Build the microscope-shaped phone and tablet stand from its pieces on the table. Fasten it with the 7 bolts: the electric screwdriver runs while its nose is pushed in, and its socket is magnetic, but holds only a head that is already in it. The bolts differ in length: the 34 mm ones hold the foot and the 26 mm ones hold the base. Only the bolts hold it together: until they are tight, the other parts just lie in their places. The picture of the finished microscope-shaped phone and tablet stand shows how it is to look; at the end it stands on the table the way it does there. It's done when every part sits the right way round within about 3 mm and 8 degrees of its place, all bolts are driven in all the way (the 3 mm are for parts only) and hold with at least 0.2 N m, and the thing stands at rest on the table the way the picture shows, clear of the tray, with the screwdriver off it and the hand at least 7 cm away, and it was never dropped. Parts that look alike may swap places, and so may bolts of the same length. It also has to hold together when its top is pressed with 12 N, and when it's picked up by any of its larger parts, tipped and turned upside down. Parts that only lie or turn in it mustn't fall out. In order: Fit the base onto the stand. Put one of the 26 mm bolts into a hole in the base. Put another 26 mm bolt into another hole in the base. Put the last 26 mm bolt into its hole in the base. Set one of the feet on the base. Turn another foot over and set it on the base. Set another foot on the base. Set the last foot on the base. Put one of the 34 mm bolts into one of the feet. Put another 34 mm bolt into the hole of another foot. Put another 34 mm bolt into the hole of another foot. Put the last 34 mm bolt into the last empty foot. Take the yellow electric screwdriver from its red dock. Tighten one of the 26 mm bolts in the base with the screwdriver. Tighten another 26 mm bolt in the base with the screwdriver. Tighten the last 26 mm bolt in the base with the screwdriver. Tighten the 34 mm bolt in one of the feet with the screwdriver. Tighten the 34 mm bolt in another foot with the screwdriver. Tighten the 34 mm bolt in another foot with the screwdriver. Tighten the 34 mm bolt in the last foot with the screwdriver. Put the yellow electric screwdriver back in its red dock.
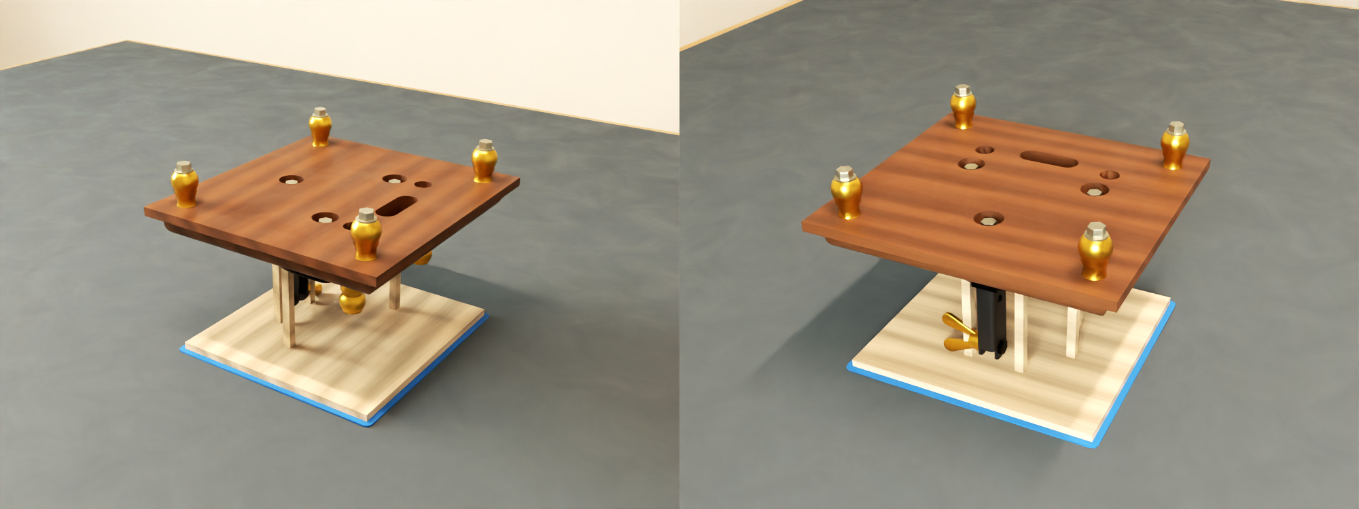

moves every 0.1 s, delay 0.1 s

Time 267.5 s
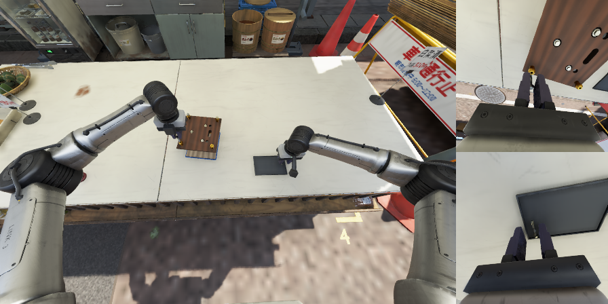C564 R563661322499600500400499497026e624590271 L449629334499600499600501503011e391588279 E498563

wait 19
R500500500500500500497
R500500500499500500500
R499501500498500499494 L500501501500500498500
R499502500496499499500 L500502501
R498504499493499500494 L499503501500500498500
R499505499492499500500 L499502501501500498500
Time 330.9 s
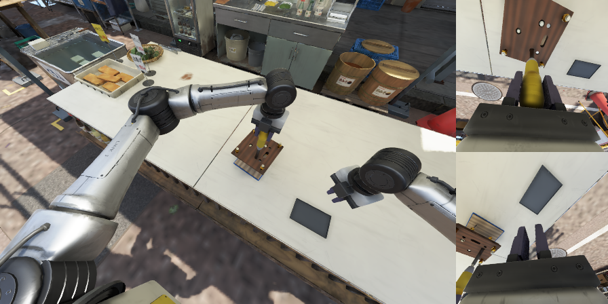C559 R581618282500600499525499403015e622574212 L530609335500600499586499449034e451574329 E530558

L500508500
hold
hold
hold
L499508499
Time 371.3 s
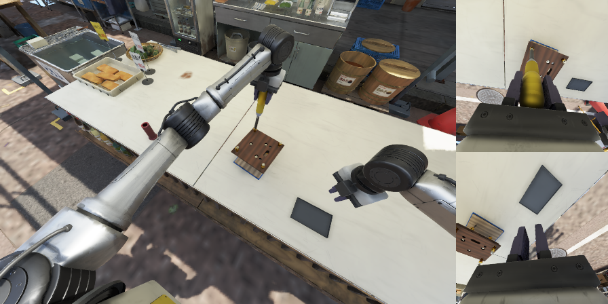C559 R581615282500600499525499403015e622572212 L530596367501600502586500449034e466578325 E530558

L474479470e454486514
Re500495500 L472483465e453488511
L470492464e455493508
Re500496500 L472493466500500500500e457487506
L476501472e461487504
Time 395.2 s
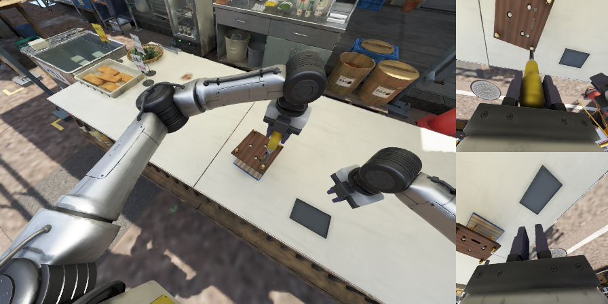C559 R581618282500600499525499403015e622574212 L535592321501600502586500449034e459570327 E530558

hold
hold
hold
hold
hold
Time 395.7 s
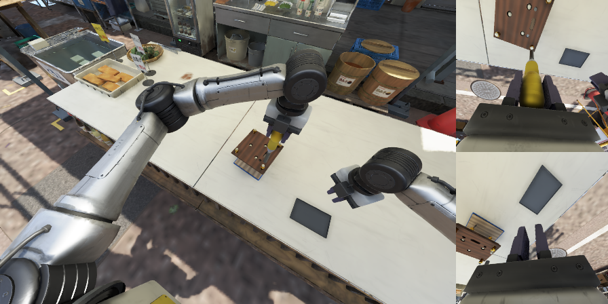C559 R581618282500600499525499403015e622574212 L535592321501600502586500449034e459570327 E530558

hold
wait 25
L500501501e498497500
L500505501
L500509501e496496501
L501512500e495491501
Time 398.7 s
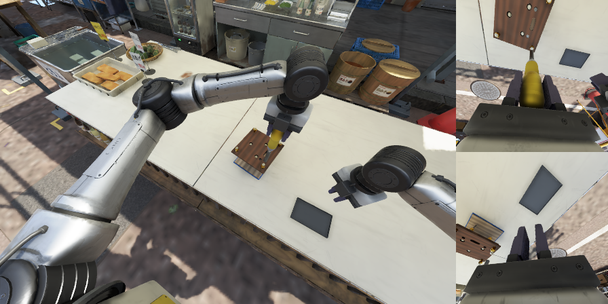C559 R581615282500600499525499403015e622572212 L535591321501600502586500449034e458566328 E530558

L501514500e494491501
L500511500
L499503500e497494501
hold
hold
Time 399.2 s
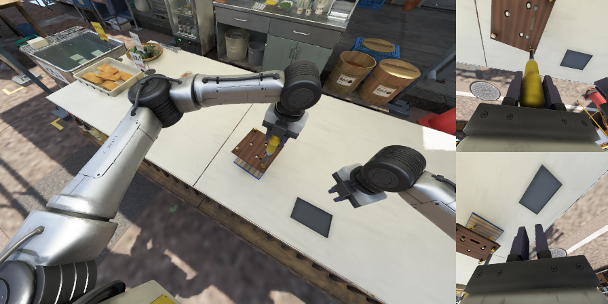C559 R581618282500600499525499403015e622574212 L535599321501600502586500449034e456566328 E530558

hold
L500498499
hold
hold
hold
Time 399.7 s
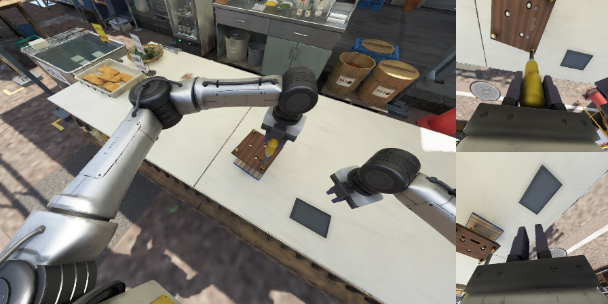C559 R581618282500600499525499403015e622574212 L535600321501600502586500449034e456567328 E530558

hold
hold
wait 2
L500501500
L500503500
L500505500
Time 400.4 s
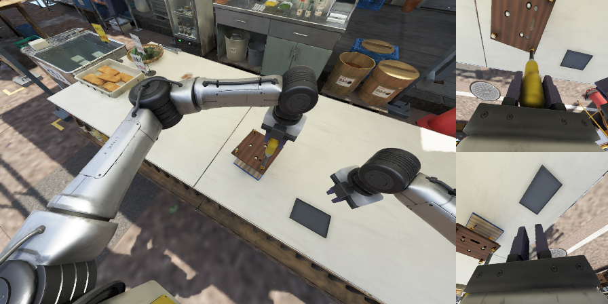C559 R581618282500600499525499403015e622574212 L535600321501600502586500449034e456567328 E530558

L500504500
L500504500
L500505501
L500507501
L500507500
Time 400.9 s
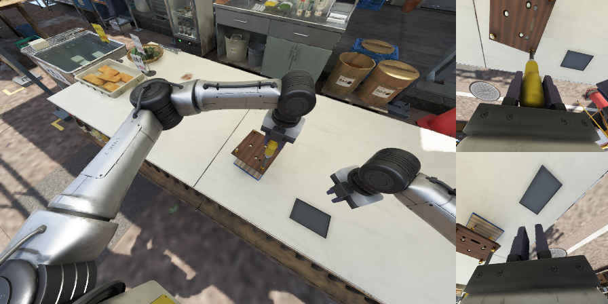C559 R581618282500600499525499403015e622574212 L535602321501600502586500449034e456568328 E530558

L500506500
L500506500
L500506500
L500507500
hold
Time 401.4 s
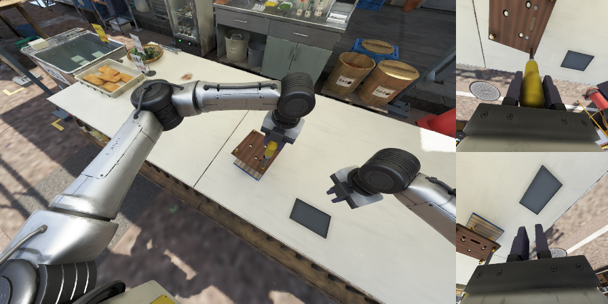C559 R581619282500600499525499403015e622574212 L535603321501600502586500449034e456568328 E530558

L499507500
hold
hold
hold
L500507500
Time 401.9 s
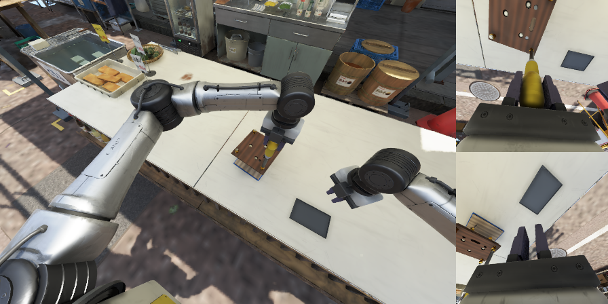C559 R581619282500600499525499403015e622574212 L535603321501600502586500449034e456569328 E530558

hold
L500507499
hold
L499508500
hold
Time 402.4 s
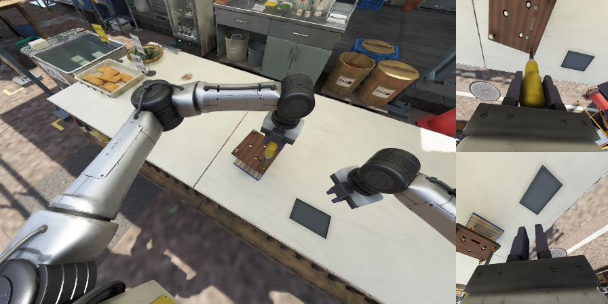C559 R581618283500600499525499403015e622574212 L535603321501600502586500449034e456569328 E530558

hold
hold
hold
hold
L500508500
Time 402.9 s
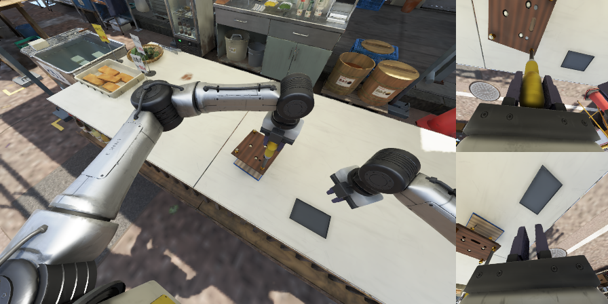C559 R581618283500600499525499403015e622574212 L535604321501600502586500449034e456569328 E530558

hold
hold
hold
L500508499
hold
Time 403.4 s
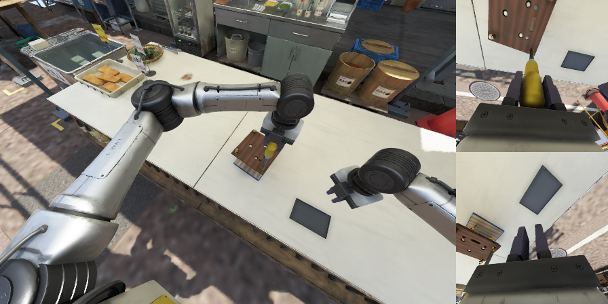C559 R581618283500600499525499403015e622574212 L535604321501600502586500449034e456569328 E530558

hold
L499508500
hold
hold
hold
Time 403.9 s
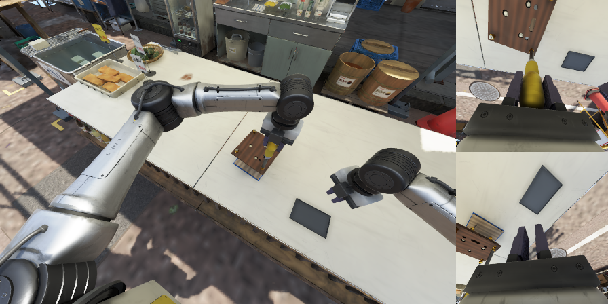C559 R581618283500600499525499403015e622574212 L535604321501600502586500449034e456569328 E530558

hold
hold
hold
hold
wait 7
Le518574489
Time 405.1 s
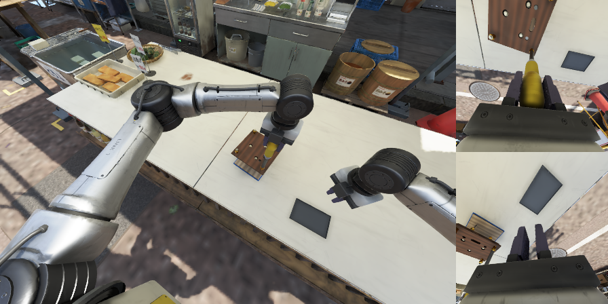C559 R581618283500600499525499403015e622574212 L535604321502600502586500449034e456569328 E530558

hold
hold
hold
hold
hold
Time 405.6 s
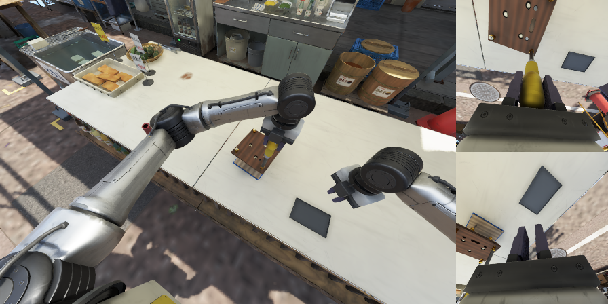C559 R581617283500600499525499403015e622574212 L535603321502600502586500449034e460586325 E530558

hold
hold
hold
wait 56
L500505499
L500502499e498496501
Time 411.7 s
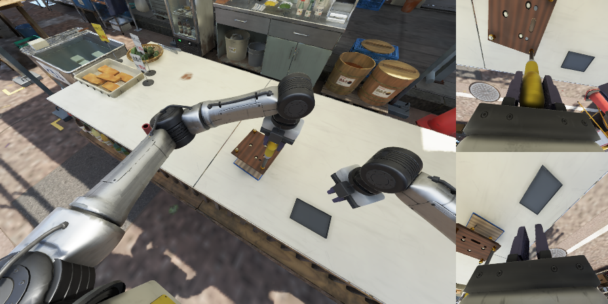C559 R581617283500600499525499403015e622574212 L535603321502600502586500449034e460586325 E530558

L497496500e494487504
L492490503e489481506
L482487507e480477508
L471484512e470470509
L464488517e460468509
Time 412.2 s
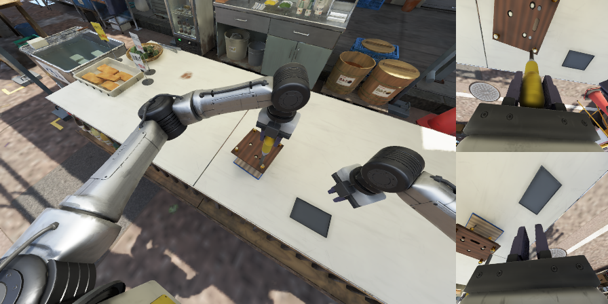C559 R581617282500600499525499403015e622574212 L529598324502600502586500449034e452576329 E530558

L459492519e451467507
Re500501500 L456496519e448468503
L455497520e449475500
L454499521
L454496520
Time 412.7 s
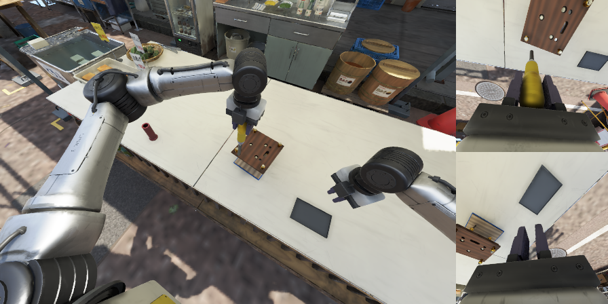C559 R581617282500600499525499403015e622574212 L508596333502600502586500449034e432564331 E530558

L454500520
L454500520
L454500520e458501490
L454500520
L454500520
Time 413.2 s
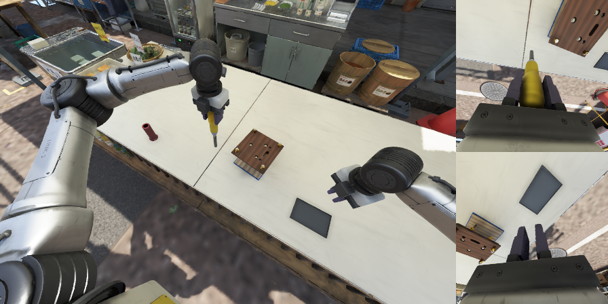C559 R581617282500600499525499403015e622574212 L482596344502600502586500449034e404565326 E530558

L454501520
L454502520
L454502520
L454502520e470500484
Re500502500 L454501520
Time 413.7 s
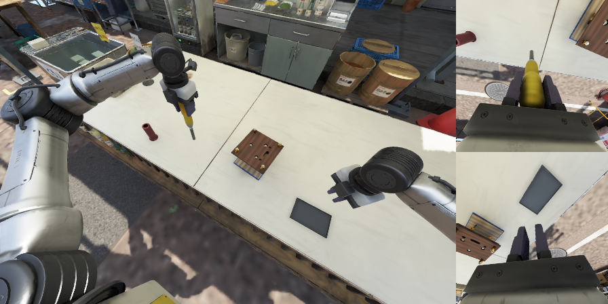C559 R581617282500600499525499403015e622574212 L460598354502600502586500449034e390567320 E530558

L454501521e474500484
Re500503500 L455503520
L455502520e479498485
L454505520
L454502521
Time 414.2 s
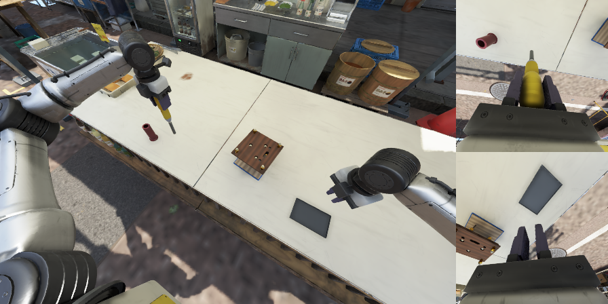C559 R581619282500600499525499403015e622575212 L433601365502600502586500449034e375569310 E530558

L455505521
L455503520
L454504520
L455506520
L456507520
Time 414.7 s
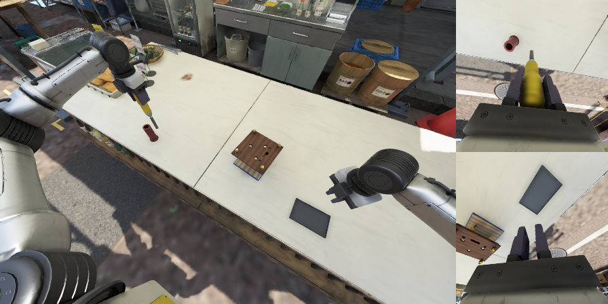C559 R581619282500600499525499403015e622575212 L409604376502600502586499449034e369570306 E530558

L462508518
L469508514
L479506509
L489504506
L496502503
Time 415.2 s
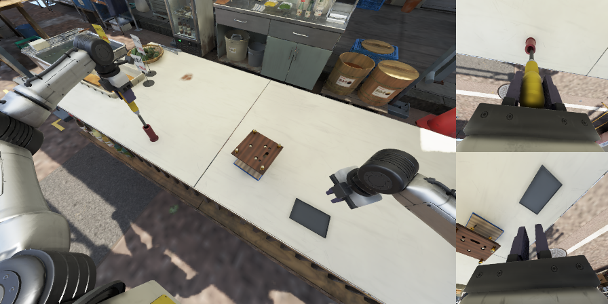C559 R581619282500600499525499403015e622575212 L395608382501600502586500449034e369571305 E530558

hold
hold
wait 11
L499502501
L499505501
L499512500500500499500
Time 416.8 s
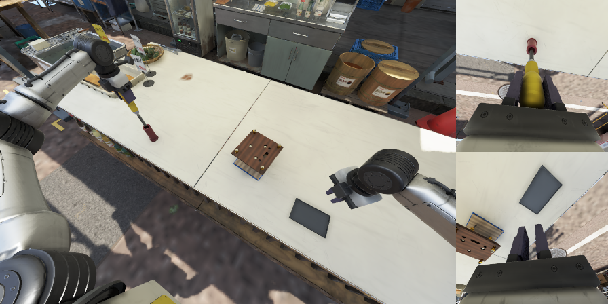C559 R581619282500600499525499403015e622575212 L395609383501600502586500449034e369571305 E530558

L499519500501500499500
L499525500
L500528500
L500528500
L500527500
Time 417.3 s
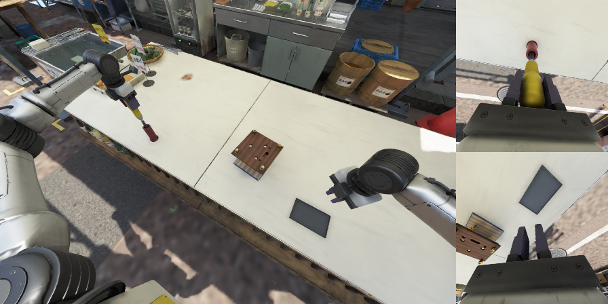C559 R581619282500600499525499403015e622575212 L394620383502600503586499449034e368573304 E530558

L500523500
L500518500
L500513500
L500509500
L500506501
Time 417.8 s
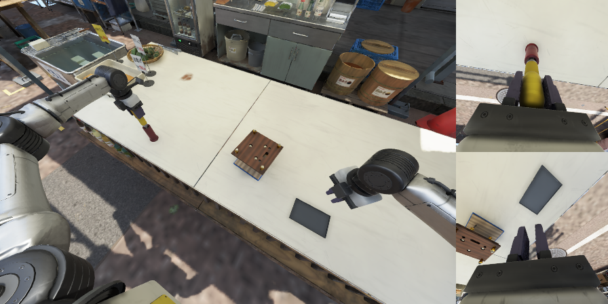C559 R581619282500600499525499403015e622575212 L395632382502600503586500449034e368576304 E530558

L500504501
L500503500
hold
L499500500
hold
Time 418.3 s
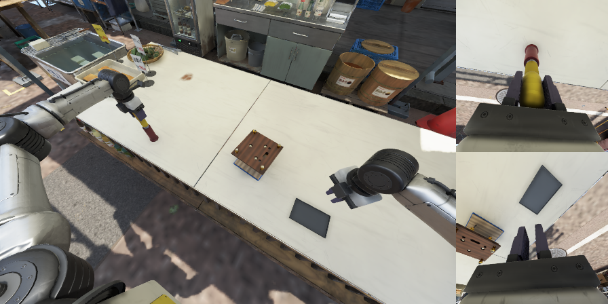C559 R581619282500600499525499403015e622575212 L395634382502600503586500449034e368576304 E530558

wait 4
L500499501500500500526
hold
hold
L500499500
hold
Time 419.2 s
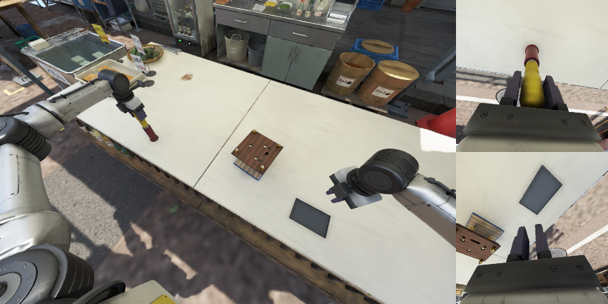C559 R581619282500600499525499403015e622575212 L395634383502600503586500449047e369576304 E530558

hold
hold
L500498500
L500494500
L500486500
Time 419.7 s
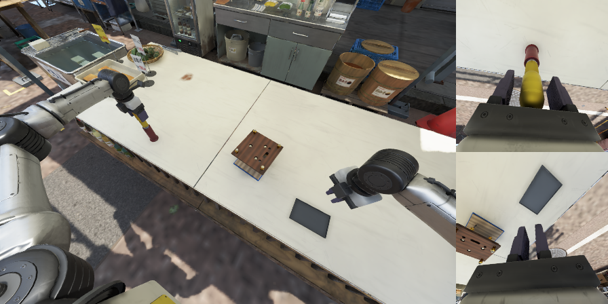C559 R581619282500600499525499403015e622575212 L395633383502600503586500449060e368576304 E530558

L500479500
L500473500
L500470500
L500473500
L500480500
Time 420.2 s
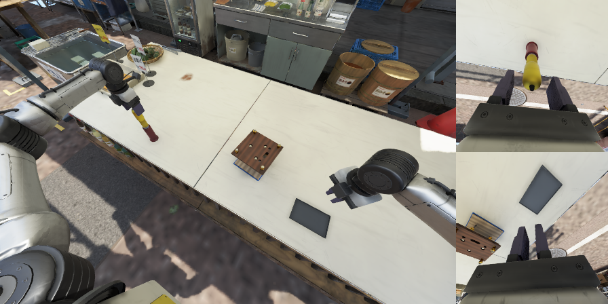C559 R581619282500600499525499403015e622575212 L395622382502600503586500449060e368574304 E530558

L501488500
L501494500
hold
hold
hold
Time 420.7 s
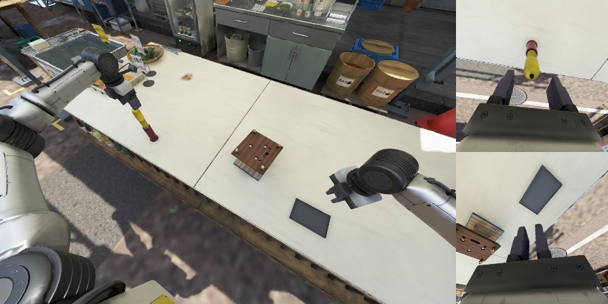C559 R581619282500600499525499403015e622575212 L395616383502600503586500449060e368573304 E530558

hold
hold
hold
hold
hold
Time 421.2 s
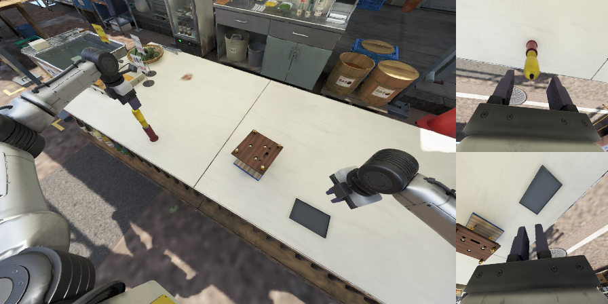C559 R581619282500600499525499403015e622575212 L395616383502600503586500449060e368573304 E530558

hold
hold
hold
hold
hold
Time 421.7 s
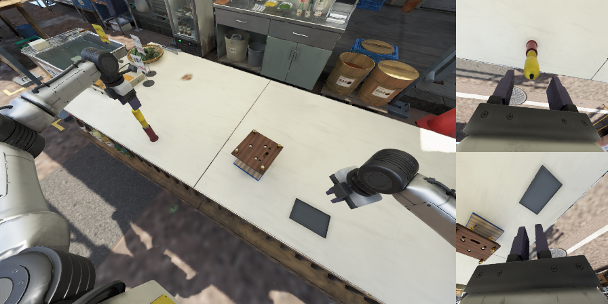C559 R581619282500600499525499403015e622575212 L395616383502600503586500449060e368573304 E530558

done
